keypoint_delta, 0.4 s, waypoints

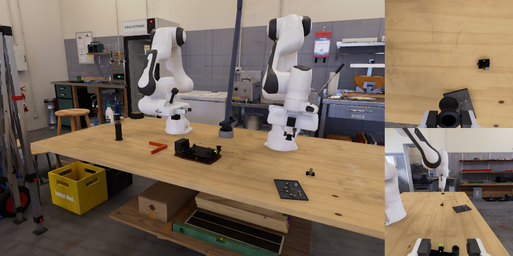R -29 220 1208, 88 0 -47, -47 0 -88, 44. L 423 288 1022, -6 100 3, 89 7 -45, 27. Camera 1229, 0 25 97, 100 0 0

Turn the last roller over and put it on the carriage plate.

R500500500500500500500500500 L434497519383475562434461536
